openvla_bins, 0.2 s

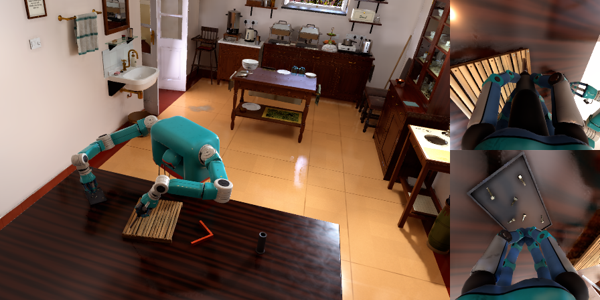R -775 244 2002, 19 89 42, 72 16 -67, 0, tips 0 -6 124, 6 0 124, 0 5 123, -5 0 123. L -417 308 1704, -56 69 46, -70 -11 -70, 22, tips 0 20 123, 19 0 123, 0 -16 121, -16 0 122. Base. Camera 2069, 8 -87 -49

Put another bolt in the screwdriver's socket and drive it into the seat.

125 123 131 112 81 95 1 128 128 128 128 128 128 128 128 128 128 128 128 107 110 149 100 161 157 16 128 128 128 128 128 128 128 128 128 128 128 128 128 128 128
